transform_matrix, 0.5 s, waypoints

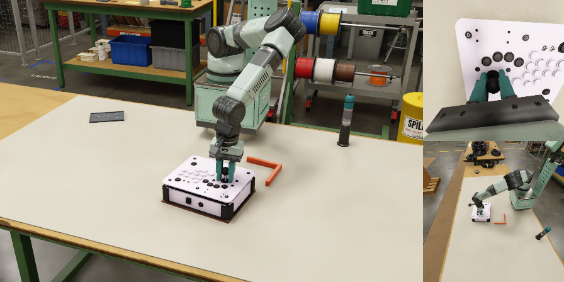R 476 129 88, -1 -4 -100, 8 -100 4, 26. Camera 1645 509 829, -84 -31 -45, -34 94 0
matrix: 0.996 0.084 -0.010 0.476 0.084 -0.996 -0.037 0.129 -0.013 0.036 -0.999 0.088; gripper: 0.026

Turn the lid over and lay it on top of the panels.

matrix: 0.996 0.083 -0.010 0.476 0.083 -0.995 -0.047 0.128 -0.014 0.046 -0.999 0.077; gripper: 0.000
